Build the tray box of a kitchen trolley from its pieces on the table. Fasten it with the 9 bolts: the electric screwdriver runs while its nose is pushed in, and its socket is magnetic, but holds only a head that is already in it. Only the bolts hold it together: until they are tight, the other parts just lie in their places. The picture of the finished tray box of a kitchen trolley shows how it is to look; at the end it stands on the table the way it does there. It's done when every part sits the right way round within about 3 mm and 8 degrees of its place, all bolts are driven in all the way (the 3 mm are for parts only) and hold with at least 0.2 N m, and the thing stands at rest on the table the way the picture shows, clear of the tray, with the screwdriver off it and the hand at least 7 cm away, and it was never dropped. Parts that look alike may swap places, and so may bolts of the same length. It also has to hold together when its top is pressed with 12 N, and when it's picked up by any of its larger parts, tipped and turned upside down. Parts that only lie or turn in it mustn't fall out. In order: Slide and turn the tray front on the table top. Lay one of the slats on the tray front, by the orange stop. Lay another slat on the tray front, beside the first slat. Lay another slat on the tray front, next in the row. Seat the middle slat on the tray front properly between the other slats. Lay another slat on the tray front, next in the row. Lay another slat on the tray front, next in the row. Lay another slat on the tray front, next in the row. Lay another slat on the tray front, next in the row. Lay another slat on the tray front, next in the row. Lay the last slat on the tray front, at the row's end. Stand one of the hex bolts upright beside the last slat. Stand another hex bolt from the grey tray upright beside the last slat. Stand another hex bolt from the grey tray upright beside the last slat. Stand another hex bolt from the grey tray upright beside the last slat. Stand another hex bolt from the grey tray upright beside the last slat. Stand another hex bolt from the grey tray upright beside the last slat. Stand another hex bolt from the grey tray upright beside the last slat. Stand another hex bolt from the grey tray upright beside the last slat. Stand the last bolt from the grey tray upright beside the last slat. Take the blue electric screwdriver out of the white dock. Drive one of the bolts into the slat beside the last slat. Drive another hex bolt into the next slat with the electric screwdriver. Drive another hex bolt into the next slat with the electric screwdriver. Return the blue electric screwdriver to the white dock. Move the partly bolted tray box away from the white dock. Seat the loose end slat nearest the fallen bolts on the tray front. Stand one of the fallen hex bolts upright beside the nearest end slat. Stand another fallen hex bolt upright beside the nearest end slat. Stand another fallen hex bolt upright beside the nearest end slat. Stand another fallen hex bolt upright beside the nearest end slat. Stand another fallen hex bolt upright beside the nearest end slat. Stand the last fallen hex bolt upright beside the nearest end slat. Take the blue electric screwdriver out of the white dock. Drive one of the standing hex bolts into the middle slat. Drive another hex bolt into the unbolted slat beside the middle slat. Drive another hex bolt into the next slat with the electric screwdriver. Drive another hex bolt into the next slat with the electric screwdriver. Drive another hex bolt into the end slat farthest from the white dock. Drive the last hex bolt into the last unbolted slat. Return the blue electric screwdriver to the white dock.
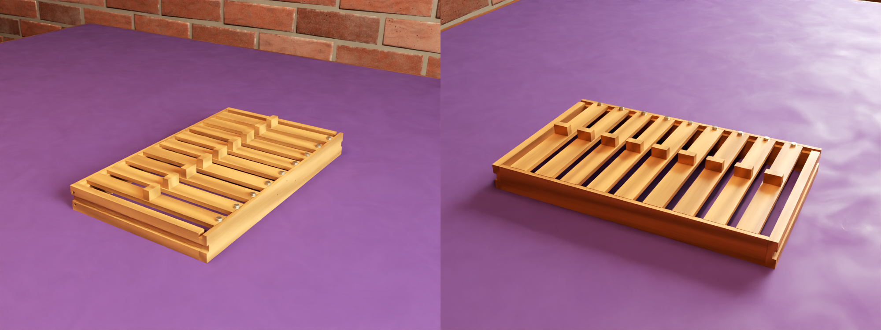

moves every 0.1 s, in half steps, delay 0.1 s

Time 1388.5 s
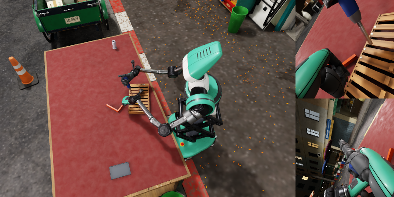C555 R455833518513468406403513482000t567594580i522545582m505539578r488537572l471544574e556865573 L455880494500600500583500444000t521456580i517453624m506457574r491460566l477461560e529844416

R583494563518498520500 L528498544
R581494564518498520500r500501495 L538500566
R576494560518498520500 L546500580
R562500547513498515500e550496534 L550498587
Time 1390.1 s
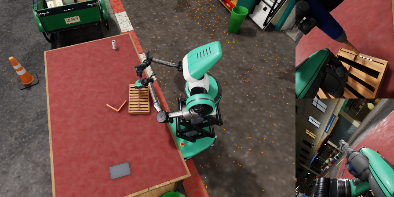C555 R483834540519491402402496482000t567594580i522545582m505539578r488537572l471544574e579866589 L480880538500600500583500444000t521456580i517453624m506457574r491460566l477461560e528847444

hold
R502498499
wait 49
R500506500
R497516499
R496520498
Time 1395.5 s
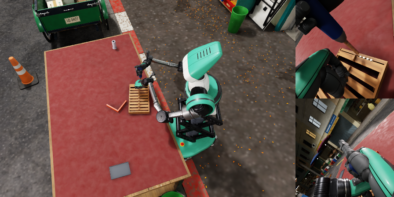C555 R483835540519491402402495482000t567594580i522545582m505539578r488537572l471544574e579866588 L480880538500600500583500444000t521456580i517453624m506457574r491460566l477461560e528847444

R499520498
R500516500
R502508499
R501504497
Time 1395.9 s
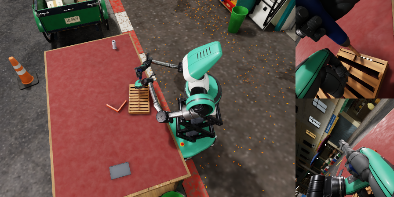C555 R483839540518491402402495482000t567594580i522545582m505539578r488537572l471544574e579867587 L480880538500600500583500444000t521456580i517453624m506457574r491460566l477461560e528847444

R501504497
R500504500
R502504499
hold
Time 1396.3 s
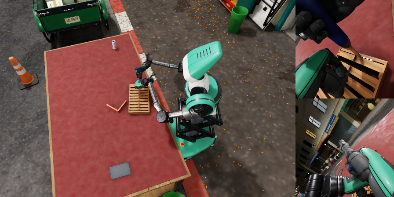C555 R483840540519491402402495482000t567594580i522545582m505539578r488537572l471544574e579867587 L480880538500600500583500444000t521456580i517453624m506457574r491460566l477461560e528847444

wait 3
L500498500
hold
hold
R500504500
R499506498
R499508498
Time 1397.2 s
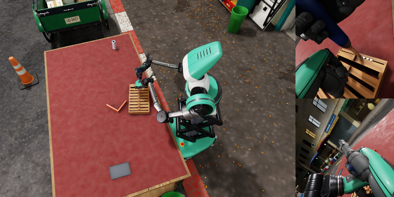C555 R483840539519492402402495482000t567594580i522545582m505539578r488537572l471544574e580867587 L480880538500600500583500444000t521456580i517453624m506457574r491460566l477461560e528847444

R500508500
R500508500
R500508500
hold
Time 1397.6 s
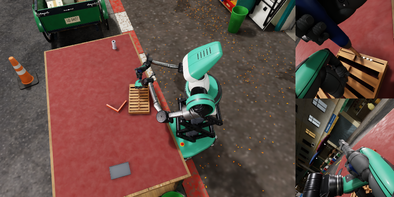C555 R483841539519493402402495482000t567594580i522545582m505539578r488537572l471544574e580867586 L480880538500600500583500444000t521456580i517453624m506457574r491460566l477461560e528847444

hold
R500500500
R499496503
R499496503
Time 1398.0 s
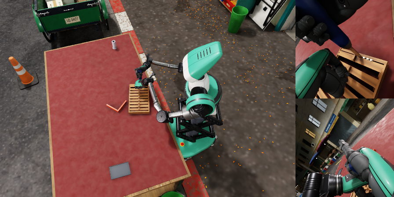C555 R483841539519493402402495482000t567594580i522545582m505539578r488537572l471544574e580867586 L480880538500600500583500444000t521456580i517453624m506457574r491460566l477461560e528847444

R499496503
hold
hold
R502498499
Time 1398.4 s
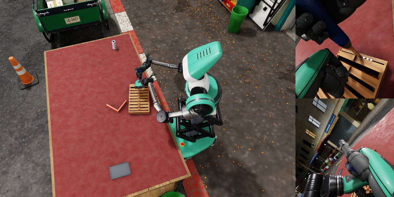C555 R483840540519492402402495482000t567594580i522545582m505539578r488537572l471544574e579867586 L480880538500600500583500444000t521456580i517453624m506457574r491460566l477461560e528847444

hold
hold
hold
R501496502
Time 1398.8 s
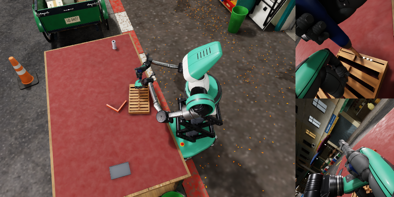C555 R483840540519491402402495482000t567594580i522545582m505539578r488537572l471544574e580867586 L480880538500600500583500444000t521456580i517453624m506457574r491460566l477461560e528847444

R501494502
R501490502
R502486499
R502484499
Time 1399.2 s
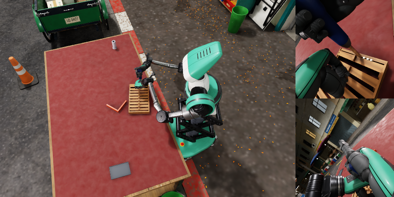C555 R483839540519491402402495482000t567594580i522545582m505539578r488537572l471544574e579867587 L480880538500600500583500444000t521456580i517453624m506457574r491460566l477461560e528847444

R502484499
R500484500
R500482500
R501482502
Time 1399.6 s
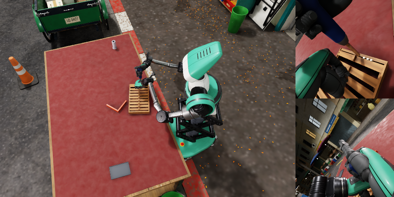C555 R483836540519491402402495482000t567594580i522545582m505539578r488537572l471544574e579867587 L480880538500600500583500444000t521456580i517453624m506457574r491460566l477461560e528847444

R501484502
R500484500
R502488499
R502494499
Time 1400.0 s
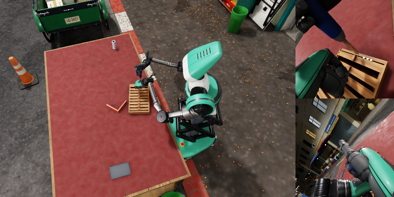C555 R483833540519491402402495482000t567594580i522545582m505539578r488537572l471544574e578866588 L480880538500600500583500444000t521456580i517453624m506457574r491460566l477461560e528847444

hold
hold
hold
hold
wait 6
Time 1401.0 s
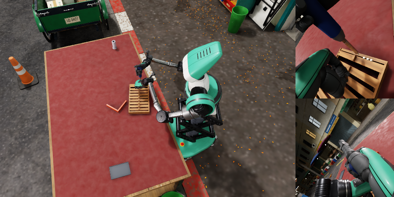C555 R483833540519491402402495482000t567594580i522545582m505539578r488537572l471544574e578866588 L480880538500600500583500444000t521456580i517453624m506457574r491460566l477461560e528847444

hold
hold
hold
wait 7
R501498497
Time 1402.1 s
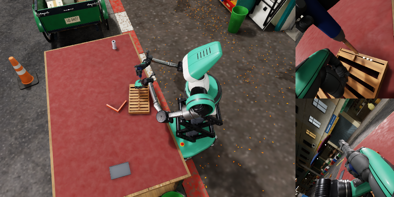C555 R483833540519491402402495482000t567594580i522545582m505539578r488537572l471544574e578866588 L480880538500600500583500444000t521456580i517453624m506457574r491460566l477461560e528847444

R496496489 L498500492
R489496476 L491498480
R480498458 L482498464
R475498441 L475500450
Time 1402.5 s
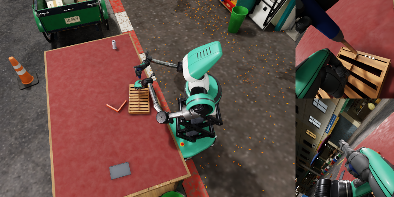C555 R481833537519491402402495482000t567594580i522545582m505539578r488537572l471544574e577866588 L478880535500600500583500444000t521456580i517453624m506457574r491460566l477461560e528847443

R469496426 L468500433
R461496416 L461498421e499494438
R458494411 L461498416
R457494409 L460498415
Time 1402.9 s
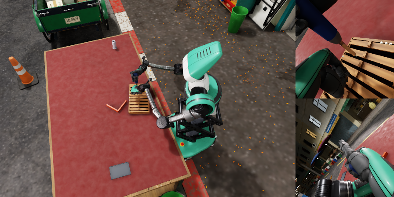C555 R474832520519491402402495481000t567594580i522545582m505539578r488537572l471544574e569867582 L471880520500600500583500444000t521456580i517453624m506457574r491460566l477461560e528847432

R458496411501502502500 L461500416
R461496412 L461498416
R463498415500502500500 L462500418
R465500423 L464500422
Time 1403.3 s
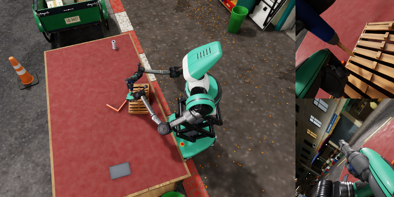C555 R464832499519490402402494481000t567594580i522545582m505539578r488537572l471544574e556866570 L461880500500600500583500444000t521456580i517453624m506457574r491460566l477461560e530846417

R471504438 L470500432
R481506455 L475498445
R490506475 L483498463500498500500
R497504490 L490498478
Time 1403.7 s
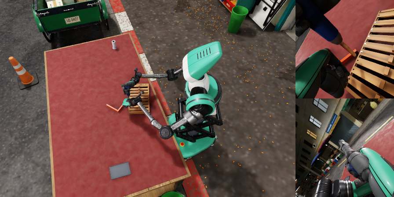C555 R459833489519490402402494482000t567594580i522545582m505539578r488537572l471544574e552865564 L456880488500600500583500444000t521456580i517453624m506457574r491460566l477461560e531844412

R499502498 L497500490
hold
hold
hold
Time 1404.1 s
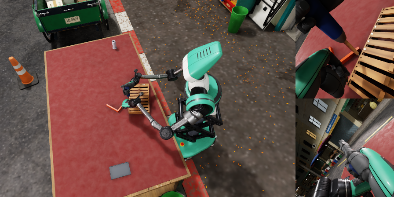C555 R459834488519490402402494482000t567594580i522545582m505539578r488537572l471544574e551865563 L455880486500600501583500444000t521456580i517453624m506457574r491460566l477461560e532844410

hold
hold
hold
hold
L500498500
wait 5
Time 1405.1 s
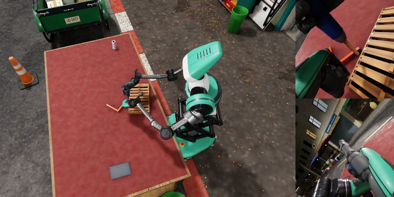C555 R459834488518490402402494482000t567594580i522545582m505539578r488537572l471544574e551865563 L455880486500600501583500444000t521456580i517453624m506457574r491460566l477461560e532844411

hold
hold
hold
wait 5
R503502498
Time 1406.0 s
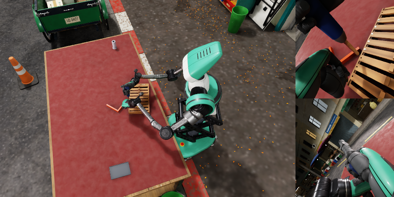C555 R459834488518490402402494482000t567594580i522545582m505539578r488537572l471544574e551865563 L455880486500600501583500444000t521456580i517453624m506457574r491460566l477461560e532844411

R506508499
R506512499e505502504
R503512498
R503512498
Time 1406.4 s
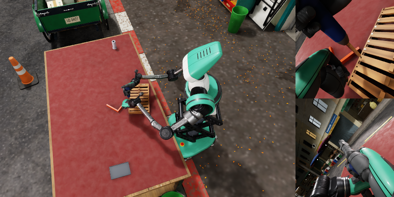C555 R460836488518490402402494482000t567594580i522545582m505539578r488537572l471544574e552866563 L455880486500600501583500444000t521456580i517453624m506457574r491460566l477461560e532844411

R502510499
R502504499
hold
hold
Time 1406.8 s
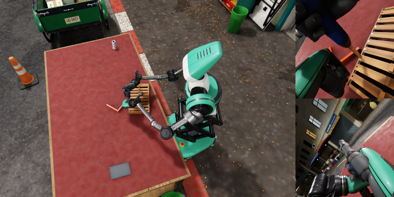C555 R460837488518491402402494482000t567594580i522545582m505539578r488537572l471544574e553866563 L455880486500600501583500444000t521456580i517453624m506457574r491460566l477461560e532844411

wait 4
R500498500
R500494500
R497494499
R494494501
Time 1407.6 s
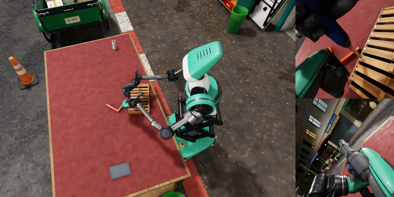C555 R460837488518491402402494482000t567594580i522545582m505539578r488537572l471544574e553866563 L455880486500600501583500444000t521456580i517453624m506457574r491460566l477461560e532844411

R494496501
hold
hold
hold
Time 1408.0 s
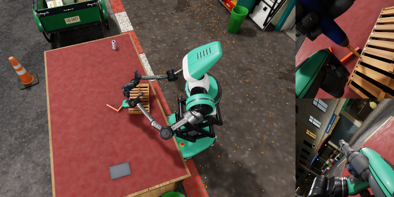C555 R459837488518490402402494482000t567594580i522545582m505539578r488537572l471544574e552866562 L455880486500600501583500444000t521456580i517453624m506457574r491460566l477461560e532844411

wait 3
R501500502
R501504502
R501504502
hold
hold
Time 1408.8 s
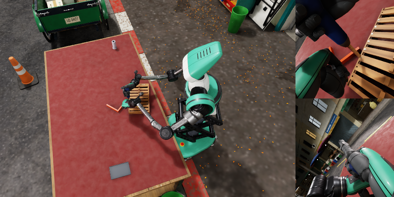C555 R459838488518490402402494482000t567594580i522545582m505539578r488537572l471544574e552866562 L455880486500600501583500444000t521456580i517453624m506457574r491460566l477461560e532844411

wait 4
R502498499
R501500497
R501502497
R500502500
hold
hold
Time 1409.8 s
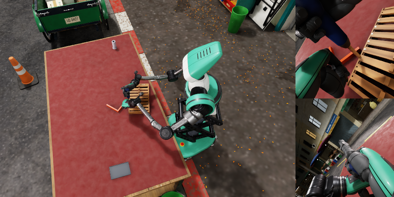C555 R458838488518490402402494482000t567594580i522545582m505539578r488537572l471544574e552866562 L455880486500600501583500444000t521456580i517453624m506457574r491460566l477461560e532844411

R502498499
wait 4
R503500501
R503504501
hold
hold
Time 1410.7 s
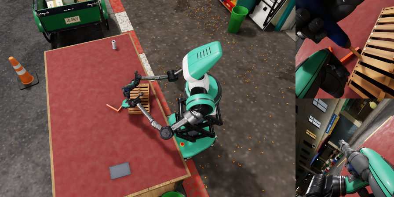C555 R459839488518490402402494482000t567594580i522545582m505539578r488537572l471544574e553866562 L455880486500600501583500444000t521456580i517453624m506457574r491460566l477461560e532844411

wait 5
R500502500
R501504497
R501506497
hold
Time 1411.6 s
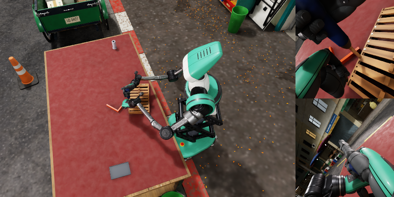C555 R459839487518491402402494482000t567594580i522545582m505539578r488537572l471544574e553866562 L455880486500600501583500444000t521456580i517453624m506457574r491460566l477461560e532844411

R499506498
hold
R502506499
R502506499
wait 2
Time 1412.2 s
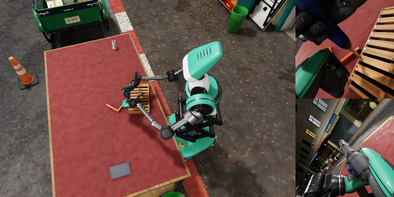C555 R459840487518492402402494482000t567594580i522545582m505539578r488537572l471544574e553866562 L455880486500600501583500444000t521456580i517453624m506457574r491460566l477461560e532844411

R499506498
R499508498
hold
R500506500
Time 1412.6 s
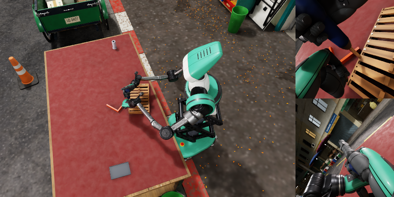C555 R459840487518492402402494482000t567594580i522545582m505539578r488537572l471544574e553866562 L455880486500600501583500444000t521456580i517453624m506457574r491460566l477461560e532844411

hold
R500506500
hold
R500508500
